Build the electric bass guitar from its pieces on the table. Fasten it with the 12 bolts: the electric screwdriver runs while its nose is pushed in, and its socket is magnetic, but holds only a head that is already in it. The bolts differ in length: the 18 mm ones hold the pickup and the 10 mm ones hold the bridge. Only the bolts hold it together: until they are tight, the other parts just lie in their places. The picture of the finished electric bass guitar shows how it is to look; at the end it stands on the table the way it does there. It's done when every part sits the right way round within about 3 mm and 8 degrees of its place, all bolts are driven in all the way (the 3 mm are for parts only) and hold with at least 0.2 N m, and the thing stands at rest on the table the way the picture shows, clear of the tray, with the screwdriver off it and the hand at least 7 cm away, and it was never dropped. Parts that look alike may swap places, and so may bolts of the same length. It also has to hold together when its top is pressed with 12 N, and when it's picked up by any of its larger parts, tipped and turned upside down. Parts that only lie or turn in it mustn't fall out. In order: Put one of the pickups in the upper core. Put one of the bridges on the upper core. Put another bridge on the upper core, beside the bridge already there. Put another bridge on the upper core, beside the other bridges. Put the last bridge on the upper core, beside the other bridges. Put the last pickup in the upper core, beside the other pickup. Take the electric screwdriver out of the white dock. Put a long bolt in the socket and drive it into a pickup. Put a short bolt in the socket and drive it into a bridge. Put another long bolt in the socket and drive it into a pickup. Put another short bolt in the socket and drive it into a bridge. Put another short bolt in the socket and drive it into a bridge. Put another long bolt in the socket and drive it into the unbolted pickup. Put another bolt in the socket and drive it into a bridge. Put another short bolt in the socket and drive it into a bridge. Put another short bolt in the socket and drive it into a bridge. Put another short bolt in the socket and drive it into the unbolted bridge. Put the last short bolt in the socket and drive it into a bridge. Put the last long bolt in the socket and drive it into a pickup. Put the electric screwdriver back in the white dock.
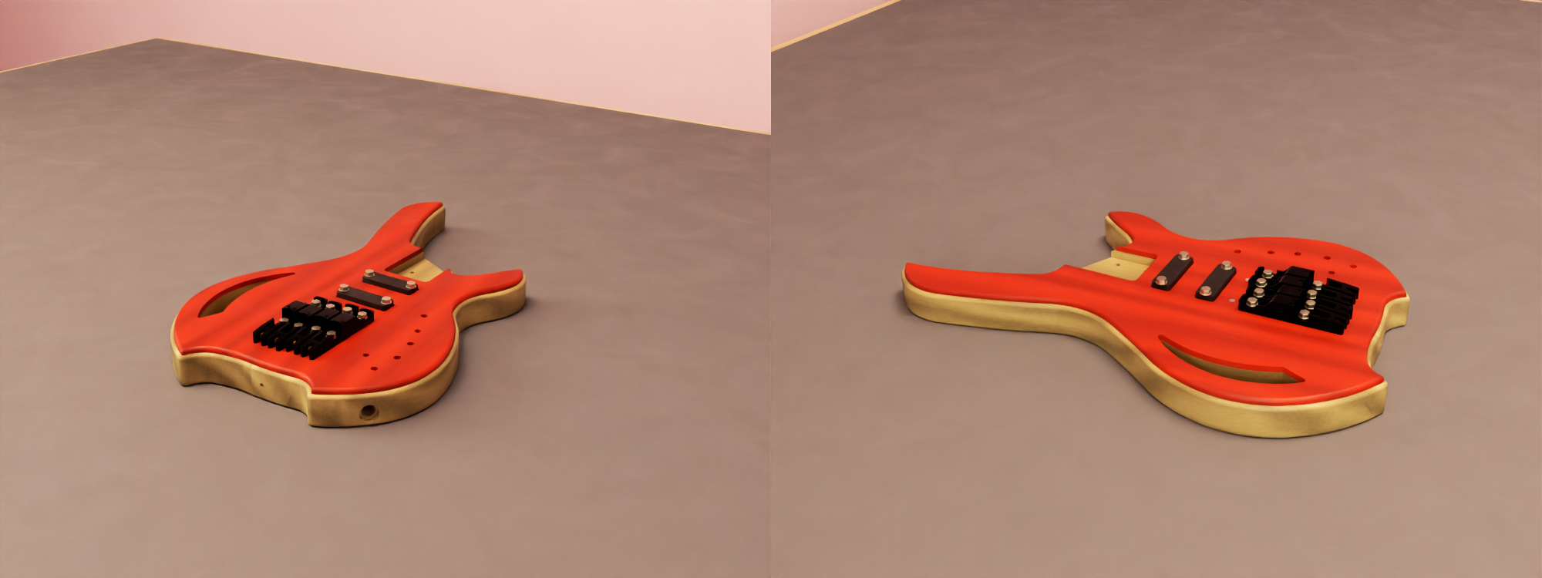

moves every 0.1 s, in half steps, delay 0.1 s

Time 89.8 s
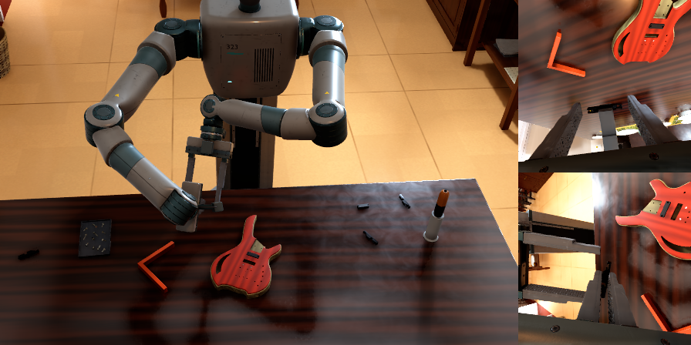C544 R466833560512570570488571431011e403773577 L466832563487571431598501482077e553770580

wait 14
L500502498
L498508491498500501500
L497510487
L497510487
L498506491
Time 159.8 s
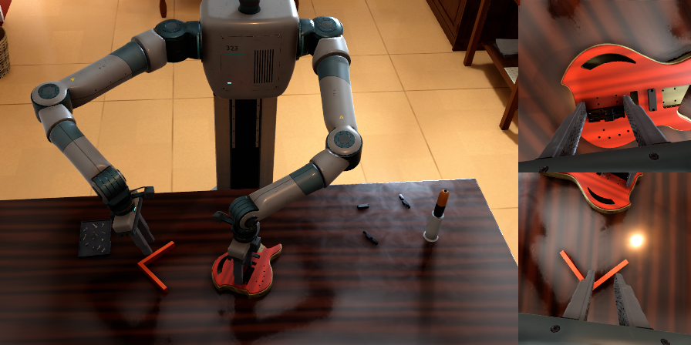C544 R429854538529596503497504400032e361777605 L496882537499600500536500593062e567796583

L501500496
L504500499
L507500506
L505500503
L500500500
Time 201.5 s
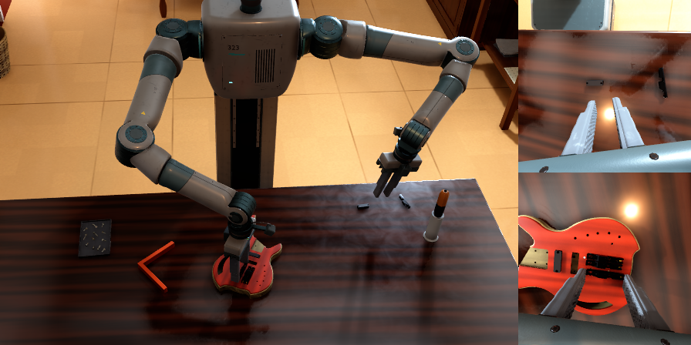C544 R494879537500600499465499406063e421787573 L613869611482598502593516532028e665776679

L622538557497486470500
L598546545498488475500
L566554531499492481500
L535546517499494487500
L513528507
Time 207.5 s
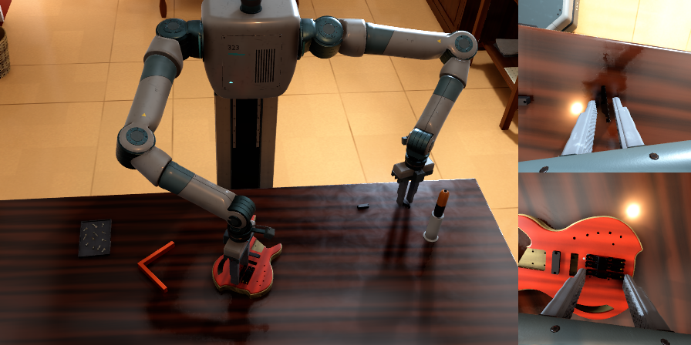C544 R494882537500600500465500406063e421789574 L632888619500600499593500537028e666776685

L497500503500500500472
hold
hold
L500498502
hold
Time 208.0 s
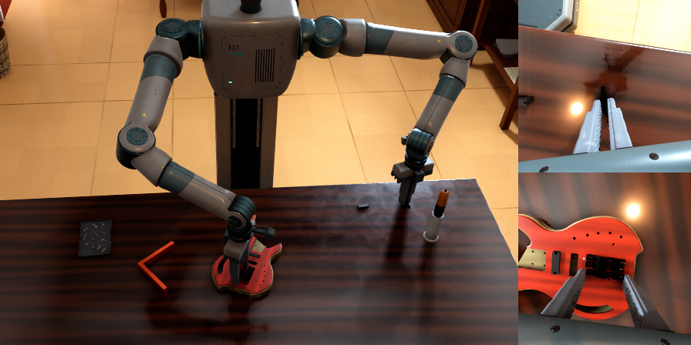C544 R494882537500600500465500406063e421789574 L632888619500600499593500537011e666776685

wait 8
R502500500
R506500501
R502500500
R495500503
R498498500
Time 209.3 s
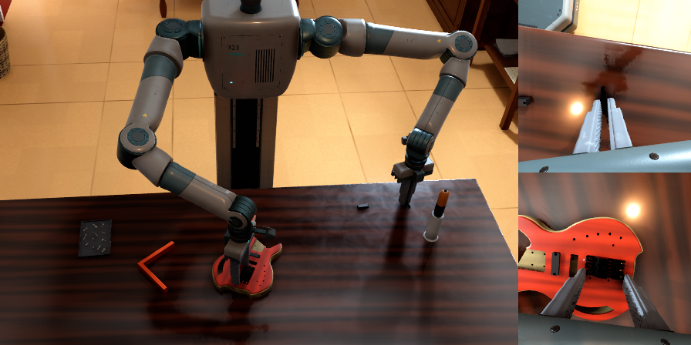C544 R494882537500600500465500406063e422789574 L632888619500600499593500537011e666776685

R501498496
R502498500
R499498506
R497498503
R497498495
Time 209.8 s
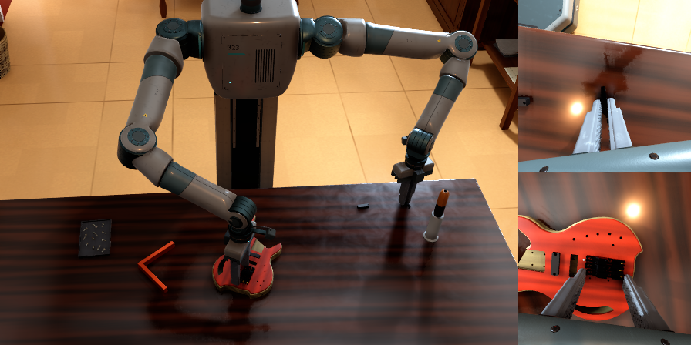C544 R495882537500600500465500406063e422789574 L632888620500600499593500537011e666776685

R498498500500500500500
R500498506
R499498506
R494498500
R498498500
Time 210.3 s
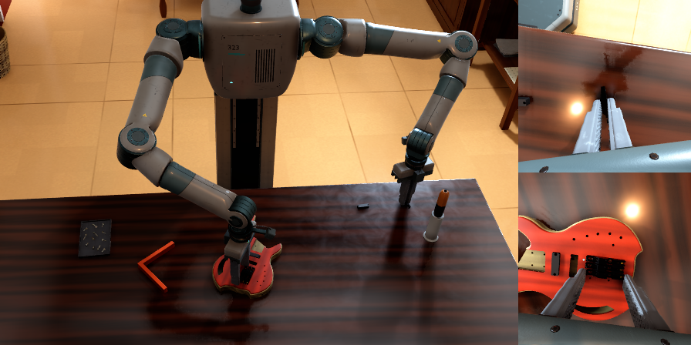C544 R495882537500600500465500406063e422789574 L632888619500600499593500537011e666776685

R501498502
hold
R500498502
R498498501
hold
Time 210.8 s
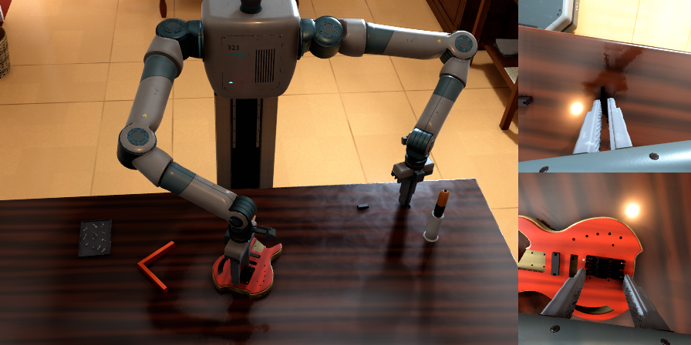C544 R495882537500600500465500406063e422789574 L632888619500600499593500537011e666776685

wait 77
L498494501
L494474499498498500500
L487450493496496499500
L464432472491490502500
R498498501500500500514 L436428449487484503500
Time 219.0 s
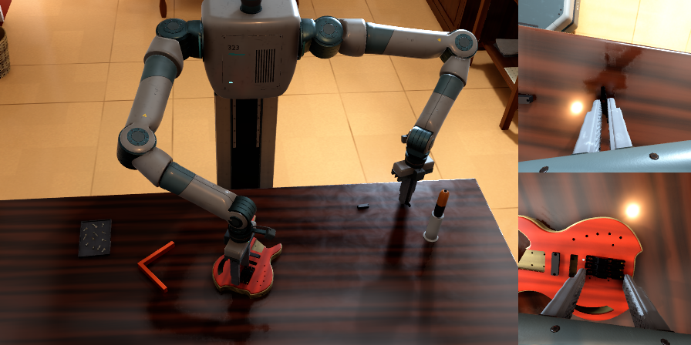C544 R495882537500600500465500406063e422789574 L631883619500600498592501539011e666775686

R500498500500500500508 L412438431484478504500
R500498500 L401450418484478504500
L396460412482476506500e491526413
R498494501 L394466412482476508500
R497478503500504498500 L393468409482476508500
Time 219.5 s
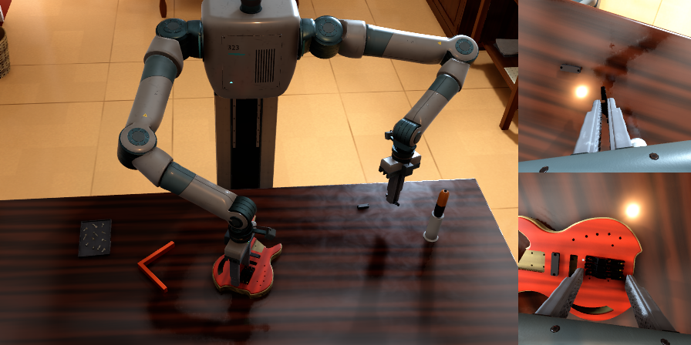C544 R495882536500600500465500406071e422789574 L613872603498599487585508552011e665779673

R497462505504508499500 L391468409482478508500
R496452507511518499500 L389470408482478508500
R496452509517528498500 L387470408481478510500e463532386
R493454511521536499500e505482495 L384470413483478510500
R491454512523540499506 L380472421483478510500
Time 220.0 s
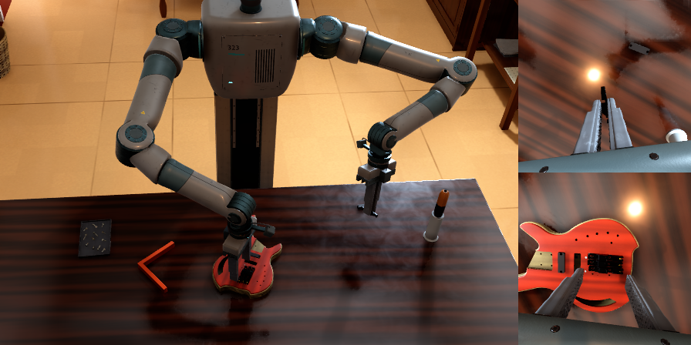C544 R494875537501600506454506411071e421786573 L591866584496597474574520564011e658786650

R488452514524540502500 L375472430483478510500
R486454513524542502500 L373476439481478512500
R486456515524540504500 L371478447483478512500
R484456517525540506500 L370478451483478512500
R484456517525540506500 L367478456483478512500
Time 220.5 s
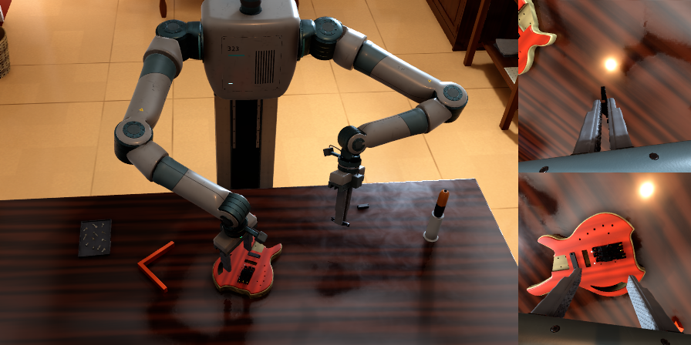C544 R492866540504597523430519431077e421782573 L565861570493592462561534571011e645794627

R484456517525540508500 L366476460482478514500
R482456516525538508500 L366474467482480514500e401542409
R481456518526538511500 L365474471482480514500
R479458519526538513500 L364474474484480515500
R479458519528538513500 L363476478484480517500
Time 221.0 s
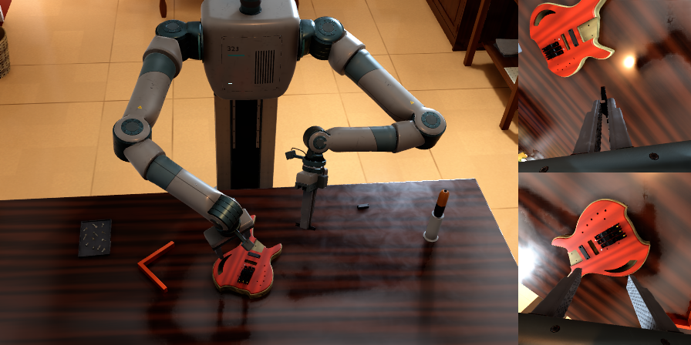C544 R489857543507592539413525458077e421780572 L537857562492586450546547575011e623803608

R481456520527536515500 L364476485484480517500
R481456520527536515500 L362478490484482517500
R482456522527534517500 L361480494484482517500
R480456524526534519500 L361480496483482518500e366520450
R481460528528532519500 L364482499483482518500e369484445
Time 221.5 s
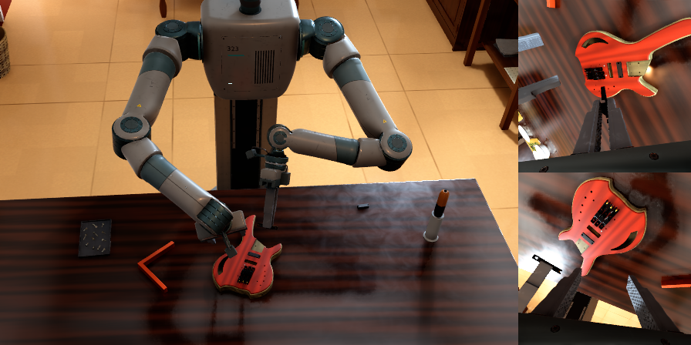C544 R485848546510584554403520487077e420778572 L508853558490579440529560574011e596812596

R482464533528532521500 L370482501483484518500e374450442
R485476537528532521500 L386486501486486515500e387436447
R490490541526528521500 L407490502490490514500e405436458
R496506540520522517500 L442494502494494509500
R503518538516514512500 L472496503
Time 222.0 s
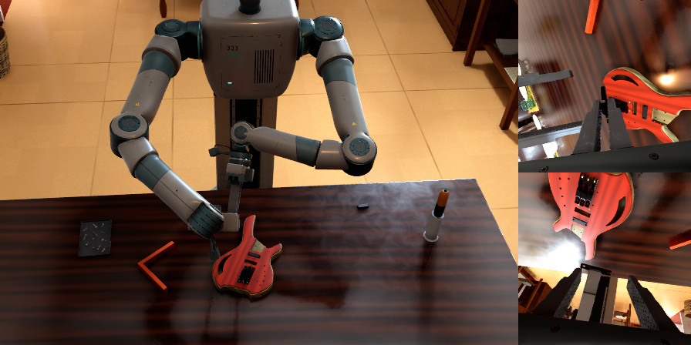C544 R481843553512574566401505512077e419779573 L484850558489571431514570570011e573801585

R505516528509508506500
hold
hold
hold
hold
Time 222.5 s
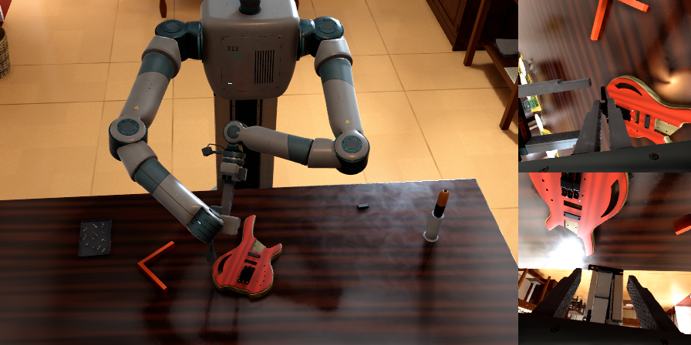C544 R482846557513571570402501517077e418781573 L482850558488571430512571570011e572801585

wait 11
R501500504
R501506511500500502500
R502512515
R502514517
R503512513500500502500
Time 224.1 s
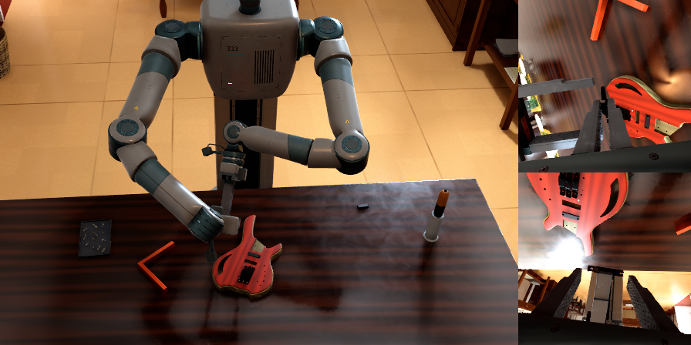C544 R482847559512571570401500517077e417782573 L482850558488571430512571570011e572801585

R501510511
R502506509
hold
hold
hold
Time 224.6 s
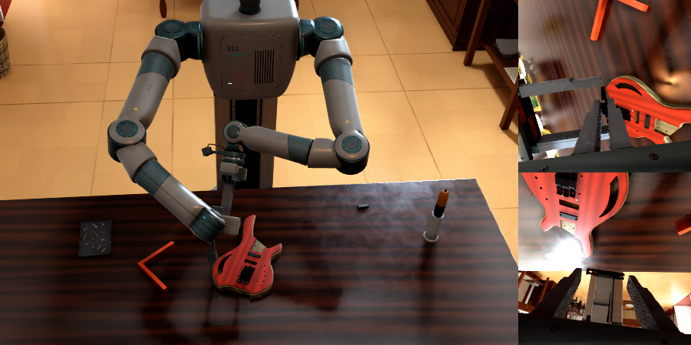C544 R482849560512571570401499517077e417783574 L482850558488571430512571570011e572801585

R501498502498500500460
R501498502498500500460
R500498502500500500460
R501498502500500500490
R501498502500500500490
R501498502500500500490
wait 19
L500498502500500500521
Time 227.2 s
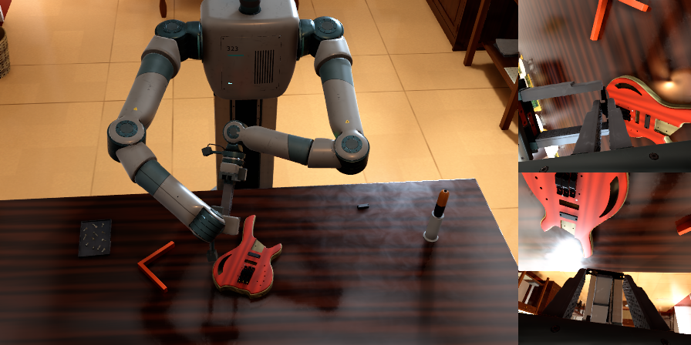C544 R482849560512571569401499517062e417783574 L482850558488571430513571570011e572801585

hold
hold
hold
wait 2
L503488511e501476494
L508472527e496442484
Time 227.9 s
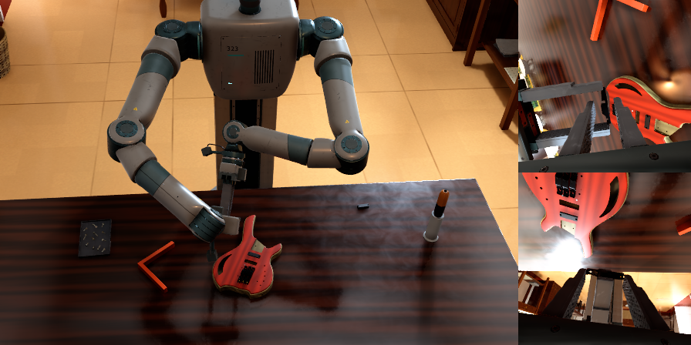C544 R482849560512571569401500517062e417783574 L481850558488571431513570570032e572800585

L527460540503504497500e509402480
L560458542509510488500
R502500500495496497500 L594468530513518481500e585406498
R508508494490488491500 L618486513518522476500
R512516486483480485500 L632504498519526474521
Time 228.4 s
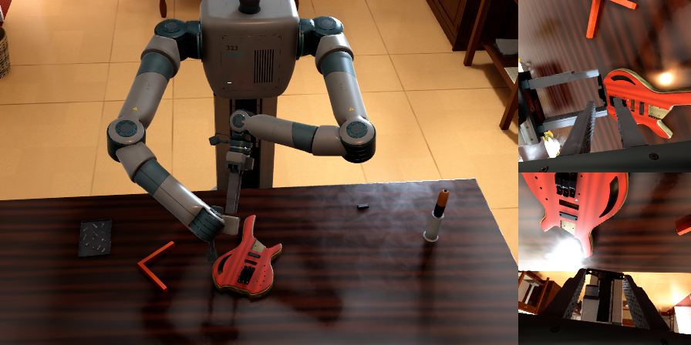C544 R482849560512572569401501516062e416783574 L491844564488574434522566571032e582782583

R513518481478474482500 L635512488521526474500
R512522478474472481500 L637518489520528476500
R510522478472468479500 L635522495520528478500e637456561
R510522476472468479500 L633524502517528480500
R512524476472466481500 L631524512517528480500
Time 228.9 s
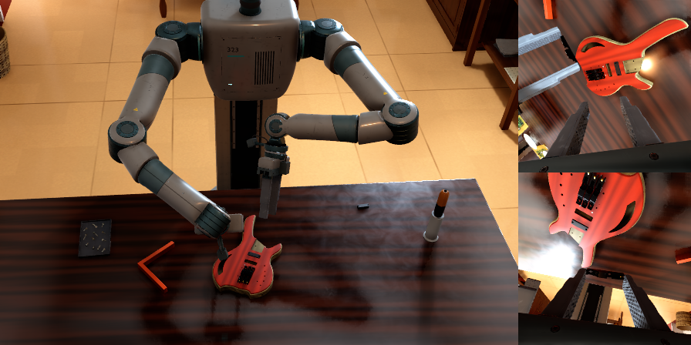C544 R484854555509581558401515495062e417783573 L519847562491585447547550573053e611772593

R512526478471466483500 L630526524519528480500
R512526478473464483500 L627528536519530480500e602472577
R510526478473462483500 L624532549521530483500
R510526476473462485500e506500500 L617534560521530483500
R510524476472462487500 L612534571521530483500
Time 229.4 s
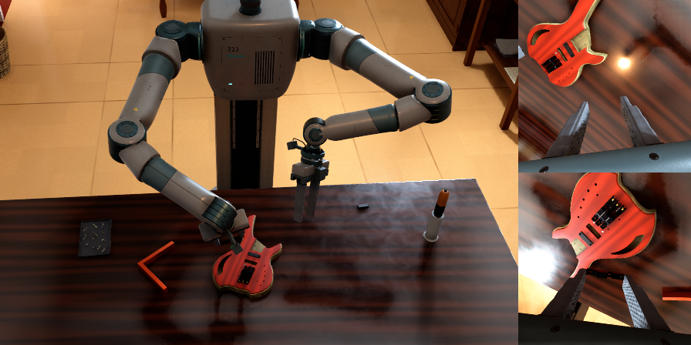C544 R487860550507590544409524466062e417783574 L546853568493592461568533566053e633767610

R510524478474462489500 L606532580520532484500
R510524478474462489500 L601532589520532484500
R510524478474460489500 L598532595520532486500e565494586
R508524477473460491500 L595534598522532487500
R505526479475460494500 L593534597521532489500
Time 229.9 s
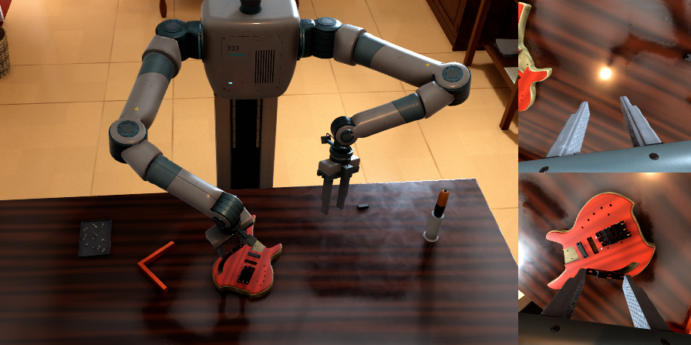C544 R489865545504596528425521438062e417783574 L569860585495597476584517551053e649766629

R505526479474460496500 L593536597521532489500
R507526479476458496500 L590536595521532491500e550524599
R507526479476458498500 L586540594521534491500
R507526481476458498500 L583548591522532493500e536536594
R504524484478462499500e504502501 L570554575520528495500
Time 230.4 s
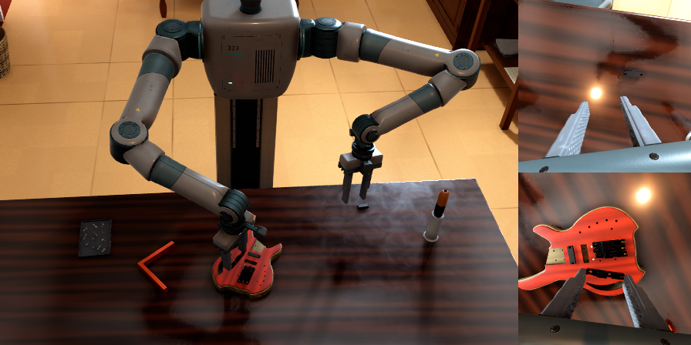C544 R491871540501599511447510416062e418785573 L588869605498600491595505531053e659770650

R500524490481466501500 L549560553514522495500e512534536
R500522494485474500500 L524550529509514496500
R499526498
R498520500 L501510502
R498514501 L500500502
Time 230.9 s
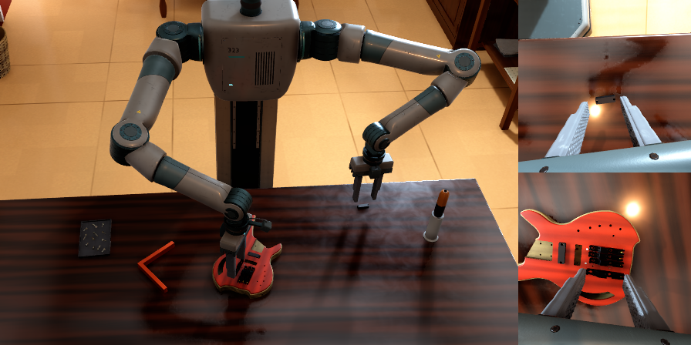C544 R491877538500600500466500406062e417786574 L596879613499600500598501519053e661774655

hold
R500502502
R500502502
hold
hold
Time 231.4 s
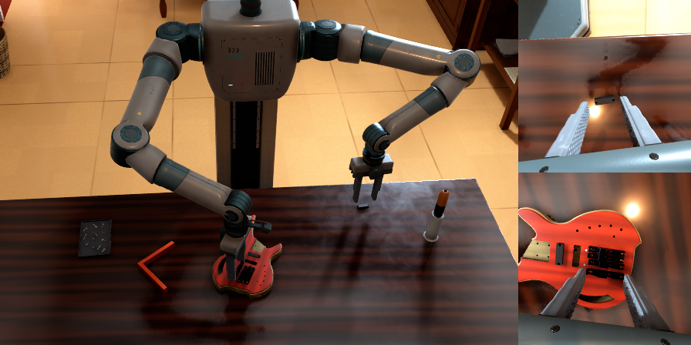C544 R492879538500600500466500406062e418787574 L597879613500600500598500520053e661775655

hold
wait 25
L498504501
R498500501 L498518500e498518493
R498506501 L498530500
R498510501 L498536500
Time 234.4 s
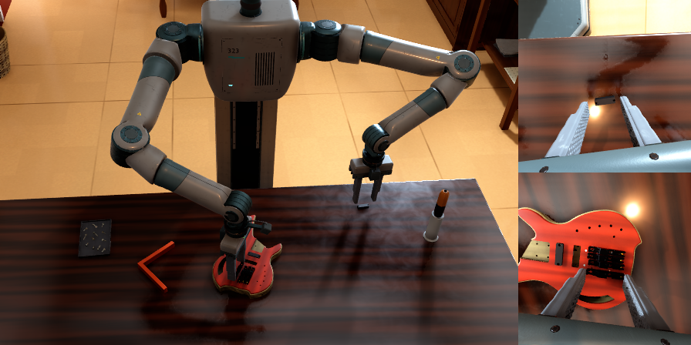C544 R491879538500600500466500406062e417788574 L596882613500600500598500520053e661777654

R498510501 L498532501
R498512501 L498522501
R498510501 L500512502
R500508502 L500504502
hold
